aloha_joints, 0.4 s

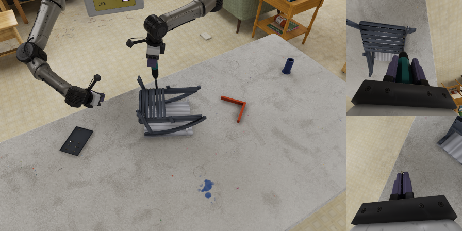R joints 55 35 -68 78 109 -91 80, 490 -161 119, -51 51 -69, 70 71 0, 2. L joints 92 34 -92 101 -83 81 -38, 515 101 300, -4 -16 -99, -97 26 0, 30. Torso joints 368. Base. Camera 1458 -31 1064, -62 14 -77, 25 97 -2
[1.601, 0.587, -1.602, 1.767, -1.453, 1.422, -0.661, 0.32, 0.953, 0.618, -1.195, 1.355, 1.903, -1.581, 1.403, 0.02, 0.368, 0.000, 0.000, 0.000]

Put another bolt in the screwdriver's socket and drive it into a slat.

[1.593, 0.586, -1.607, 1.768, -1.462, 1.416, -0.661, 0.00, 0.953, 0.619, -1.195, 1.357, 1.903, -1.580, 1.404, 0.04, 0.368, 0.000, 0.000, 0.000]
